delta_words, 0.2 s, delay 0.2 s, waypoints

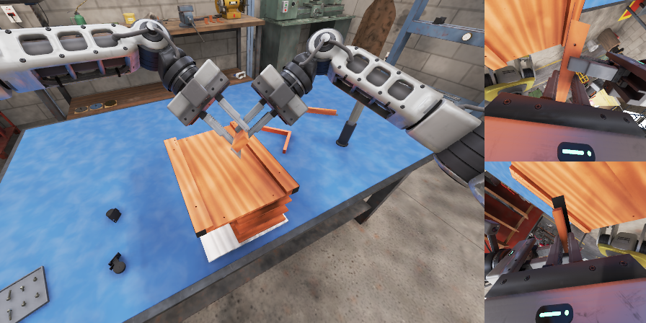R 4 237 327, -71 61 -35, 70 62 -36, 12. L -10 221 300, 70 61 -36, 71 -61 35, 25. Base. Head 0 45. Camera 1276, 0 71 71, 100 0 0

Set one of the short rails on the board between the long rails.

R right 0 tipaway 0 open 14 L right 0 ccw 1 close 25 B500500500 E499500
